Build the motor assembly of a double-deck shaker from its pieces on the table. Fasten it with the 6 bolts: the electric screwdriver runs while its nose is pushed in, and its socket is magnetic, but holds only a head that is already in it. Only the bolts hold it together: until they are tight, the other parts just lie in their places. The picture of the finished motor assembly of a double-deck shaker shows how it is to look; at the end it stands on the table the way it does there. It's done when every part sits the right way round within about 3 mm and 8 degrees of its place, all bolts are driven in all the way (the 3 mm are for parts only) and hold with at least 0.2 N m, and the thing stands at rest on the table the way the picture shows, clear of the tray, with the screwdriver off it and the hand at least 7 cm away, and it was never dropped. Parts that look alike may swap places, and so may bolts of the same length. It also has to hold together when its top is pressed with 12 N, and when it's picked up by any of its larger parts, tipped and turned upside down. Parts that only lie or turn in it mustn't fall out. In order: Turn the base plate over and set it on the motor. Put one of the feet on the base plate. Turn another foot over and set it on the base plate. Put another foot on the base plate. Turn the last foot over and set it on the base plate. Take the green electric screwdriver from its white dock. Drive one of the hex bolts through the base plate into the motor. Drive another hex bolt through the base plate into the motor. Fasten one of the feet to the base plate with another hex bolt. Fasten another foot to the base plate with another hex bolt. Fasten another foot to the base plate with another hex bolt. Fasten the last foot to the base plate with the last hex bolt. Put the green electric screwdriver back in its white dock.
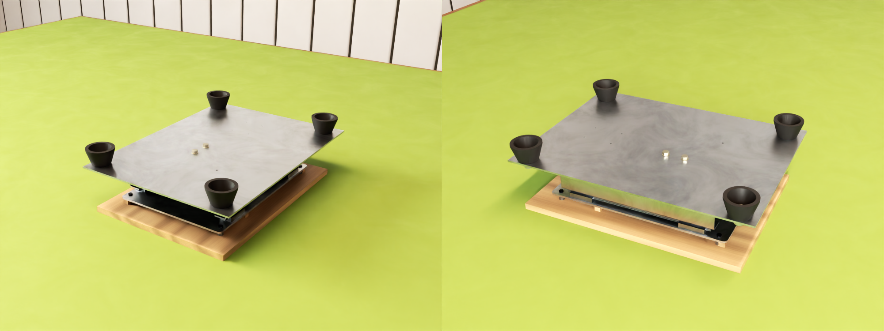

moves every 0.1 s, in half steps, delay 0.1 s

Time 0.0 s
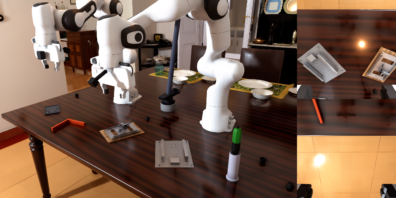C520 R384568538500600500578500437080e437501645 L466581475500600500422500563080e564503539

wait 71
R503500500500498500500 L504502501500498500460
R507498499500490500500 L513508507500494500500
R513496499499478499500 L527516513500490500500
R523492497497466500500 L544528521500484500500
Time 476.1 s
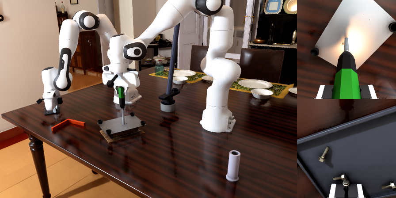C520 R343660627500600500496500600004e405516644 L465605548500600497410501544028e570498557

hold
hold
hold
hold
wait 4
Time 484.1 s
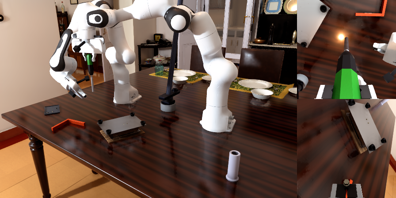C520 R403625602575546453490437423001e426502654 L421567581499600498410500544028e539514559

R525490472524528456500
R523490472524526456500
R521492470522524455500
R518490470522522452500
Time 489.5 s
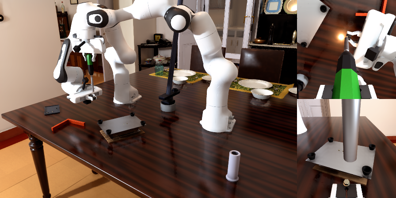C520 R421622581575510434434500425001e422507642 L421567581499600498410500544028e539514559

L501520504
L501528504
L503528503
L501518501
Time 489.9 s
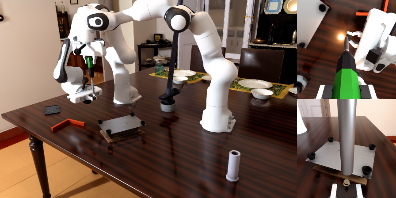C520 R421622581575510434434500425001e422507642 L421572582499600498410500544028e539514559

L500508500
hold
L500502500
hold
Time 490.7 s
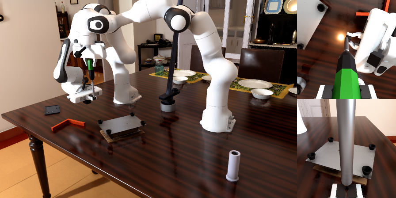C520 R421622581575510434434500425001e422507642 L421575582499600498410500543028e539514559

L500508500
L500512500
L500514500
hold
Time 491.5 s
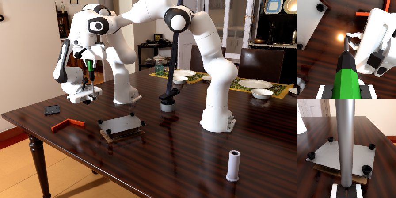C520 R421622581575510434434500425001e422507642 L421576582499600498410500543028e539514559

L501500499
L500498500
hold
hold
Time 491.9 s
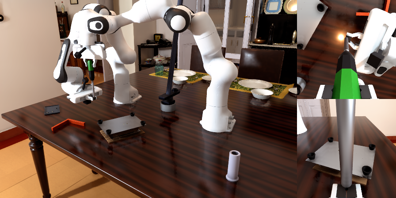C520 R421622581575510434434500425001e422507642 L421575582499600498410500543028e539514559

hold
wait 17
R500500500500500500519
hold
hold
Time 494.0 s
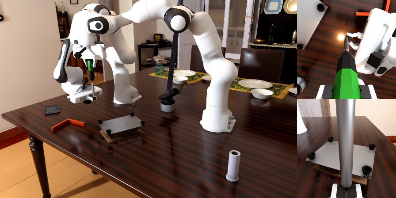C520 R421622581575510434434500425001e422507642 L421576582499600498410500543028e539514559

L500500500
hold
R490498507 L501486499
R479496518 L507474496
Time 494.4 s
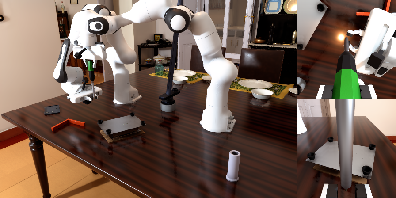C520 R421622581575510434434500425020e422507642 L421576582499600498410501543028e539514559

R459496535499496504500 L531476483
R446496551497494511500 L559490469
R446498557493486524500 L583504456
R462502552489476537500 L595508450
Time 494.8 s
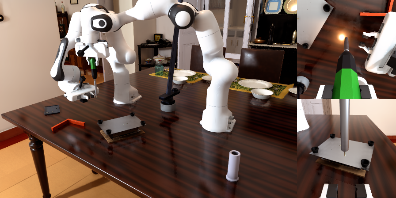C520 R414621588576512436436497423020e420507645 L427573578499600498410500543028e546509558

R473506547486470545500 L599510446
R473508544486470548490 L600510447
R470510544486470548500 L600510447
R466512543487468547500 L600510447
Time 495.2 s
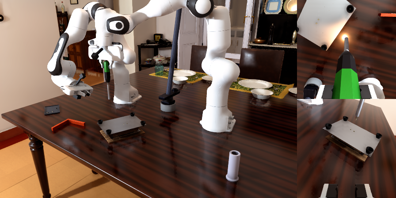C520 R407622598580530448455473415020e422504650 L448575568498600498410499544028e566499559

R462512541486466545500 L599512449
R461510540485464544500 L597516450
R456510538485462541500 L595528450
R453512535485460541500 L589542453e566498507
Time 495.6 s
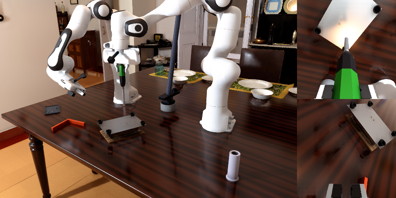C520 R399625607578551463488453412010e425502654 L469579557499600498410500544028e585496563

R449514534486460540500 L580550459
R448512533485460538500 L569550464
R445514530485458538500 L554540472
R444514526486456537500 L538528482
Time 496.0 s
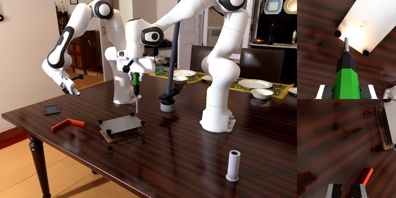C520 R389627615569568477527446421010e426501656 L486589548499600498410500543028e598496565

R443514523487456535500 L520514491
R441514520486456534500
R439516519487454533500
R439518516487452533500
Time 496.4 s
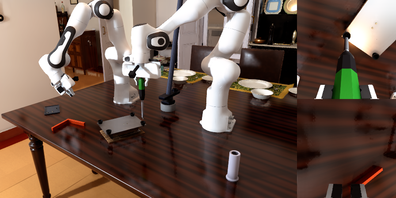C520 R377630620556582489563449441010e426501656 L491593545499600498410500543028e600496566

R439518513489452531500
R438518509489452531500 L500498500
R438518506490452530500
R441520503490452530500
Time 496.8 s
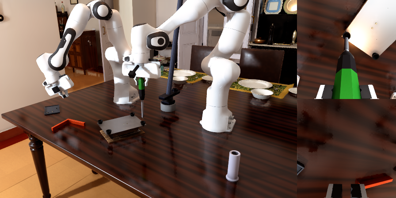C520 R364634623538592497589462473010e424502654 L491593546499600498410500543028e600496566

R441520500492450528500
R441518497492450528500
R441518497492450528500
R441520497493450530500
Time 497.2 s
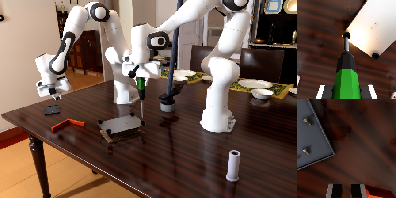C520 R351638623520598502598480509010e421504651 L491593546499600498410500543028e600496566

R449532494496458524500
R460546494496468518500
R477550497497480511500
R493542499
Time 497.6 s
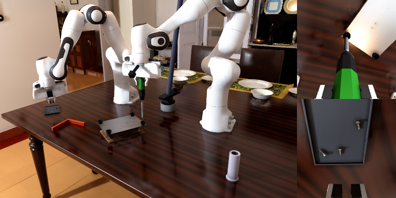C520 R341644623503600501592497539010e415509647 L491593546499600498410500543028e600496566

R499526499
hold
hold
hold
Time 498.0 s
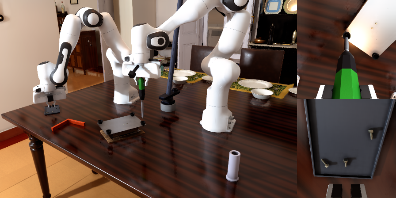C520 R340650623501600500590499543010e411512644 L491593546499600498410500543028e600496566

hold
hold
hold
hold
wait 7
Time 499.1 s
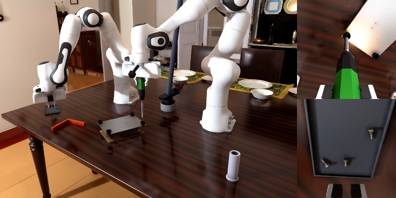C520 R340650623500600500590499543010e411512644 L491593546499600498410500543028e600496566

hold
hold
hold
hold
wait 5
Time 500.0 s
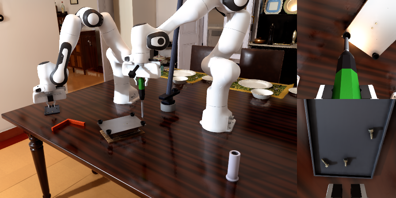C520 R340650623500600500590499543010e411512644 L491593546499600498410500543028e600496566

hold
hold
hold
hold
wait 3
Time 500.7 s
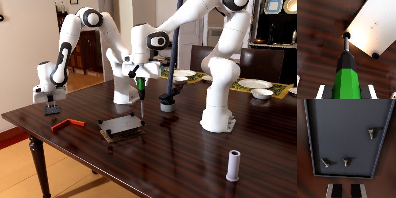C520 R340650623500600500590499543010e411512644 L491593546499600498410500543028e600496566

hold
hold
hold
hold
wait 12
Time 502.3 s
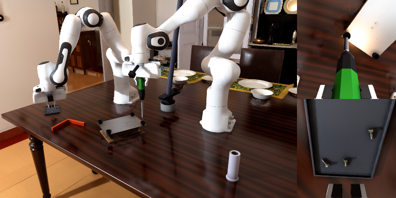C520 R340650623500600500590499543010e411512644 L491593546499600498410500543028e600496566

hold
hold
hold
hold
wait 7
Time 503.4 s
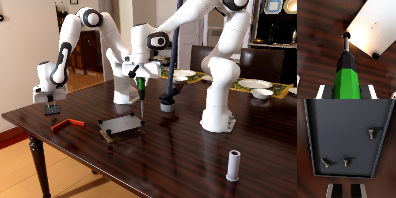C520 R340650623500600500590499543010e411512644 L491593546499600498410500543028e600496566

hold
hold
hold
hold
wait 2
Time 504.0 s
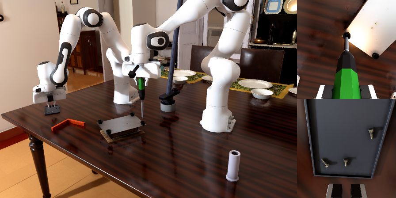C520 R340650623500600500590499543010e411512644 L491593546499600498410500543028e600496566

hold
hold
hold
hold
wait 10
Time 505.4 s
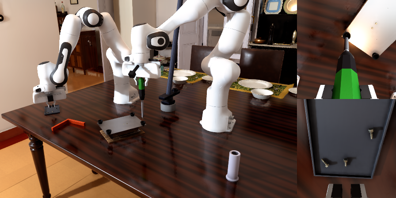C520 R340650623500600500590499543010e411512644 L491593546499600498410500543028e600496566

hold
hold
hold
hold
hold
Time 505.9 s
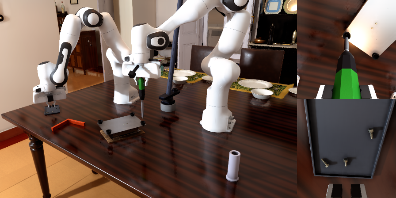C520 R340650623500600500590499543010e411512644 L491593546499600498410500543028e600496566

hold
hold
hold
hold
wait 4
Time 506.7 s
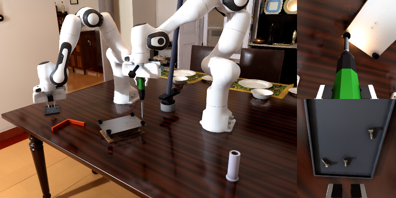C520 R340650623500600500590499543010e411512644 L491593546499600498410500543028e600496566

hold
hold
hold
hold
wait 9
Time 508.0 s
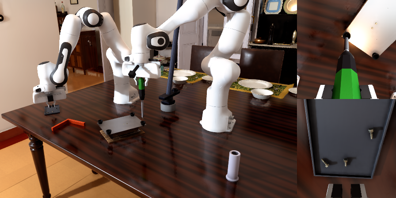C520 R340650623500600500590499543010e411512644 L491593546499600498410500543028e600496566

hold
hold
L500504500
L499516499
L499526499
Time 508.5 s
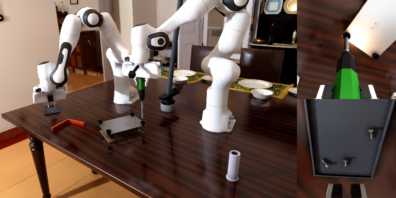C520 R340650623500600500590499543010e411512644 L491594545499600498410500543028e600496566

L501528499
L503522500
L500510500
L497502500
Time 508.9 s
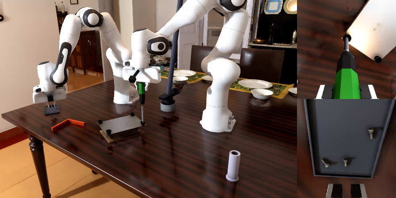C520 R340650623500600500590499543010e411512644 L491599545500600498410500543028e597496565

hold
L500500500
L501500501
L501502501
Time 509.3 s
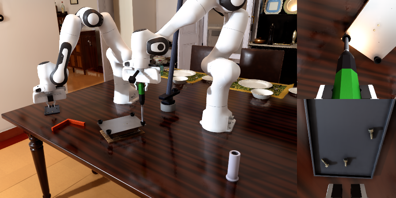C520 R340650623500600500590499543010e411512644 L491599545499600498410500543028e597496565

hold
hold
L500500500
L500502500
L500502500
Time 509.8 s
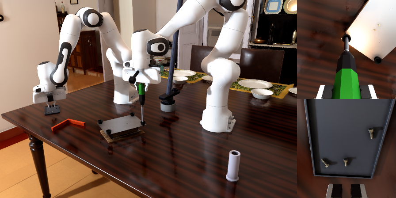C520 R340650623500600500590499543010e411512644 L491600545499600498410500543028e597496565

L500502500
L500502500
L500502500
hold
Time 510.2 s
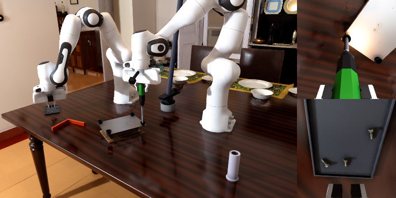C520 R340650623500600500590499543010e411512644 L491601546499600498410500543028e596495565

hold
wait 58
R500510500 L501500499
R500522500
R500530500
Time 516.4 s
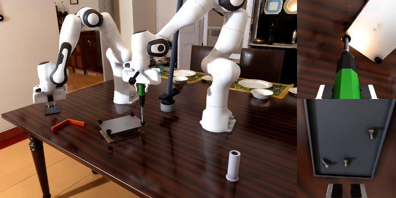C520 R340650623500600500590500543010e410512644 L491601545499600498410500543028e596495565

R500530500 L500500500
R500526500e487516484
R500520500
R500512497 L500500500
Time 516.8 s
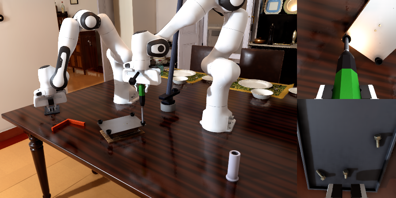C520 R340657623501600501590499543010e407516641 L491601545499600498410500543028e596495564

R500510500
R500508500 L499502499
R500504500 L497500497
R500502500 L499500496
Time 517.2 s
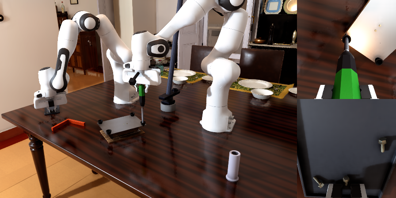C520 R340659623500600500590499543010e405518640 L491602545499600498410500543028e595495564

R500502500 L503500497
hold
R500500500500500500497 L504500501
R500500500 L503500503
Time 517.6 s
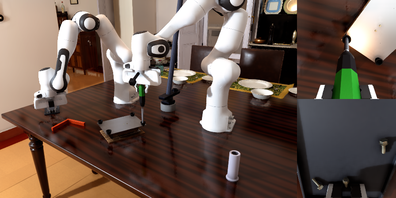C520 R340659623500600500590499543010e405518640 L491602545499600499410500543028e596495564

L501500504
L499500504
R499500501 L497500503
R499500504 L496500501
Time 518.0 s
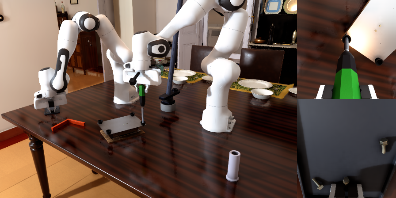C520 R340659623500600500590499543003e405518640 L491602545499600497410500543028e596495565

R497500506 L496500499
hold
R499500501500500500495 L501502499
L501504499
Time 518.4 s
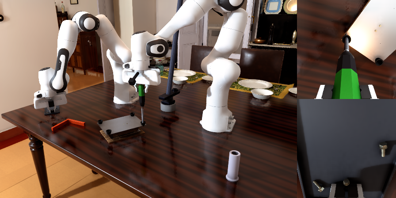C520 R339659623500600500590499543003e405518641 L491602545500600498410501543028e595495564

L501506499
L500508500
L500510500
L500510500
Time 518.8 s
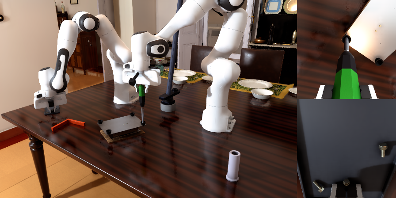C520 R339659624500600500590499543001e405518641 L491602545500600498410501543028e595495564

hold
L503508500
hold
hold
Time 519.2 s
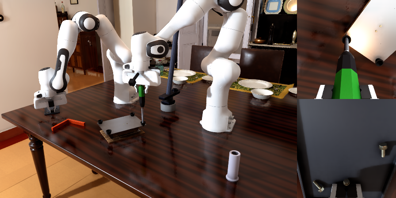C520 R339659623500600500590499543001e405518641 L491602545500600498410501543028e595495564

hold
hold
L501510499
hold
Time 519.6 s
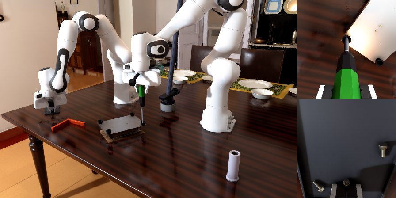C520 R339659623500600500590499543001e405518641 L491602545500600498410501543028e595495564

hold
hold
hold
hold
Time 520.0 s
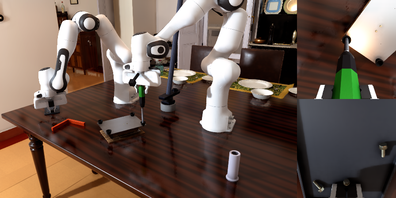C520 R339659623500600500590499543001e405518641 L491603545500600498410501543028e594495564

hold
L501508501
hold
L500510500
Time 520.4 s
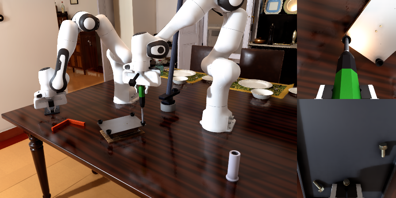C520 R339659623500600500590499543001e405518641 L491603545500600498410501543028e594495564

hold
hold
hold
hold
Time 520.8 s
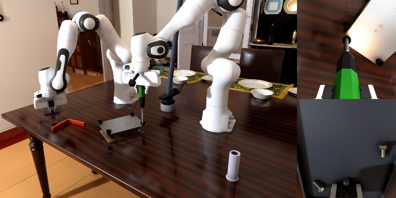C520 R339659623500600500590499543001e405518641 L491603545500600498410501543028e594495564

L503508500
hold
hold
L500510500
